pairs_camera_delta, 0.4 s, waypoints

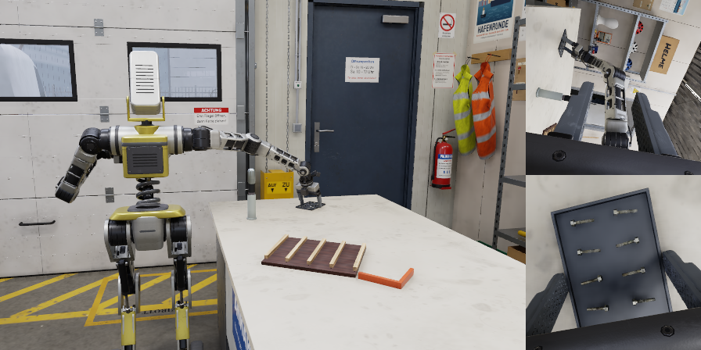R 248 148 2175, 22 86 46, 81 10 -58, 96. L -628 -119 2134, 98 -3 18, 0 -98 -17, 40. Base. Camera 1301, 0 -98 -17

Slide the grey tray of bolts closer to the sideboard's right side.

R: position x=-20 y=+15 z=-154 rotation rx=-0.3 ry=+9.2 rz=+1.7 grip=-10 | L: position x=-1 y=+0 z=-1 rotation rx=+0.0 ry=+0.0 rz=-0.1
